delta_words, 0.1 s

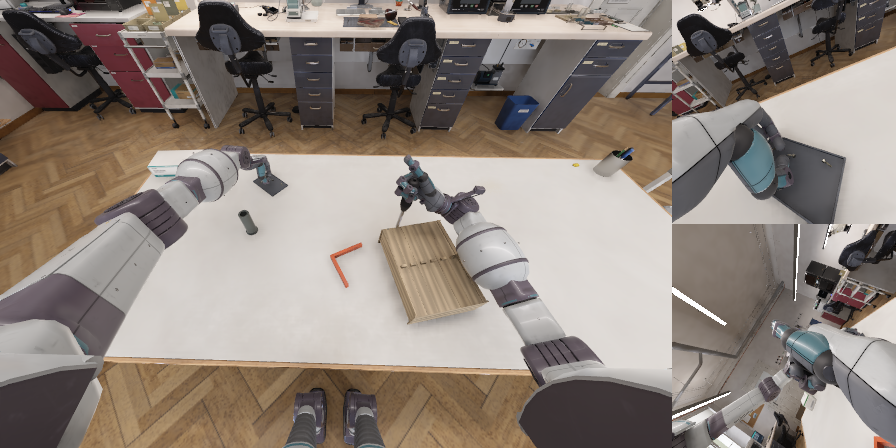R 170 449 425, -76 -29 -59, -56 -17 81, 0, tips 86 116 98, 31 48 92, 7 38 76. L -325 748 812, 18 98 0, 8 -2 -100, 2, tips 24 -43 133, 27 -75 136, 8 -55 93. Base. Camera 762, 0 81 59, 100 0 0

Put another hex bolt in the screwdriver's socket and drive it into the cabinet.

R down 2 near 1 tipaway 0t497502501i501501496m501503497 L right 0 close 1t500500500i501500500m500500500 B500500500
